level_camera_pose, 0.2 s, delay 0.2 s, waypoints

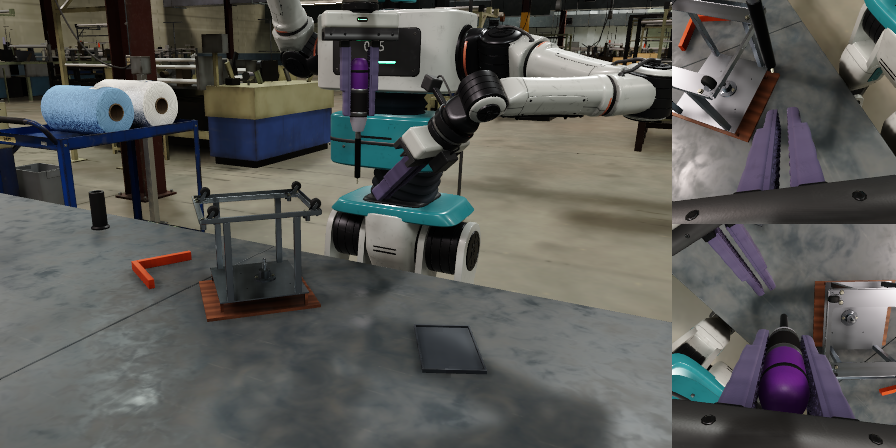R 41 96 1051, 0 100 -1, -99 0 -14, 32. L 87 239 1011, -52 69 51, 71 2 70, 9. Base. Camera 459, 0 29 96, 100 0 0
R510524513500600499401500486032 L522560503448569551571502570009 B500500500

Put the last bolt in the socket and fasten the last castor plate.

R493524525500600499401500486023 L523551502467588535583509556044 B499500500
